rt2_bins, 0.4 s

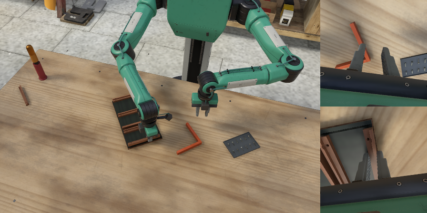R 753 -62 36, 0 -1 -100, 79 61 0, 13. L 604 150 121, 0 0 -100, -26 97 1, 31. Base. Camera 1413 192 1122, -61 -19 -77, -30 96 0

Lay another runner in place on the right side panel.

0 128 128 121 128 128 128 255 128 128 128 128 128 128 182 128 128 128
